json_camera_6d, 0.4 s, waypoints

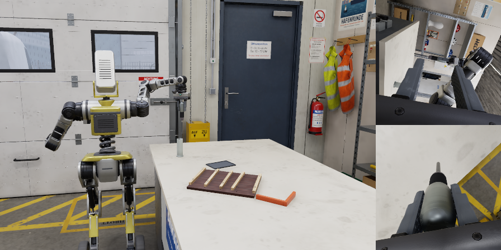R -42 -111 2148, 0 98 18, -92 -7 39, 35. L -662 -69 2271, 98 -3 20, 0 -98 -17, 40. Base. Camera 1301, 0 -98 -17
{"right": {"position": [-0.042, -0.111, 2.148], "rotation": [-0.394, 0.167, -0.904, -0.919, -0.066, 0.388], "gripper": 0.035}, "left": {"position": [-0.662, -0.069, 2.271], "rotation": [-0.201, -0.170, 0.965, 0.000, -0.985, -0.174], "gripper": 0.040}, "base": [0.000, 0.000, 0.000]}

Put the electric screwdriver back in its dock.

{"right": {"position": [-0.023, -0.136, 2.002], "rotation": [-0.605, 0.192, -0.773, -0.793, -0.064, 0.605], "gripper": 0.025}, "left": {"position": [-0.662, -0.069, 2.271], "rotation": [-0.201, -0.169, 0.965, 0.000, -0.985, -0.173], "gripper": 0.040}, "base": [0.000, 0.000, 0.000]}
